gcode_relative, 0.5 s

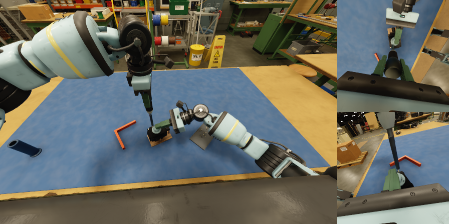R 470 24 887, -9 95 -29, 100 9 0, 0. L 483 51 1050, 0 0 -100, -100 0 0, 35. Base. Head -4 50. Camera 173 -5 1344, 64 -5 -76, -7 -100 0

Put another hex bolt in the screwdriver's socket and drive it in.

T2 G91 G1 X0.0 Y0.9 Z-4.5 A0.0 B0.0 C0.0 S0.0
